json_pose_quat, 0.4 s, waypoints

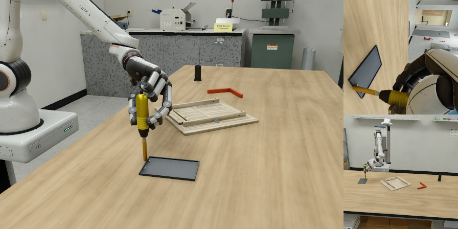R 572 -70 889, 2 -80 -59, 100 1 1, 26, tips 22 42 176, 33 91 178, 9 89 178, -14 61 79, -32 60 72. Base. Camera 858 -742 1167, -28 90 -34, 96 29 -1
{"arm": {"position": [0.572, -0.070, 0.889], "rotation": [0.325, 0.631, 0.632, -0.312], "gripper": 0.026, "thumb": [0.022, 0.042, 0.176], "index": [0.033, 0.091, 0.178], "middle": [0.009, 0.089, 0.178], "ring": [-0.014, 0.061, 0.079], "little": [-0.032, 0.060, 0.072]}, "base": [0.000, 0.000, 0.000]}

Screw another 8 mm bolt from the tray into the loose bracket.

{"arm": {"position": [0.576, -0.069, 0.890], "gripper": 0.011, "thumb": [0.022, 0.052, 0.174], "index": [0.032, 0.086, 0.177], "middle": [0.009, 0.084, 0.176], "ring": [-0.015, 0.061, 0.079], "little": [-0.031, 0.060, 0.072]}}
